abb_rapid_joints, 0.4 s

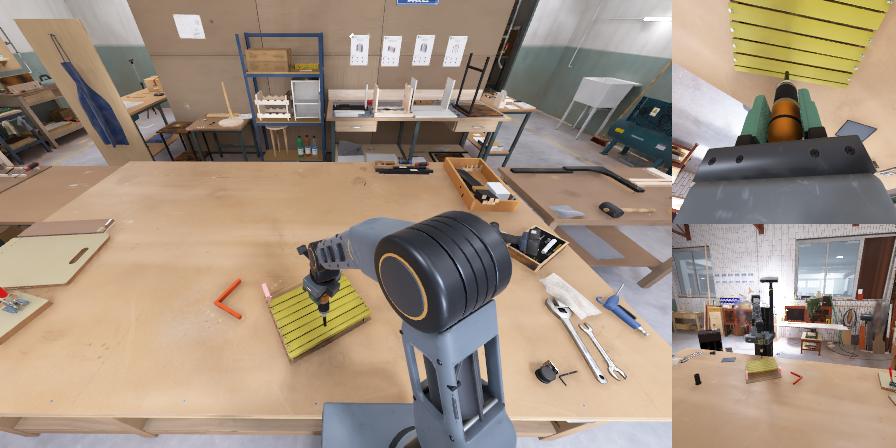R joints -29 20 117 6 34 155, 427 216 1022, 11 12 -99, 76 -65 0, 35. Torso joints 583. Base. Camera 25 168 1620, 76 1 -65, 1 -100 0
MoveAbsJ [-29.0,19.7,117.4,5.9,33.9,154.9], vmax, fine, tool0;
g_MoveTo 34.6;
Set_torso [582.7];
Set_base [0.0,0.0,0.0];

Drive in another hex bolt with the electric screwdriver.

MoveAbsJ [-40.2,20.5,116.0,6.0,34.7,154.5], vmax, fine, tool0;
g_MoveTo 24.4;
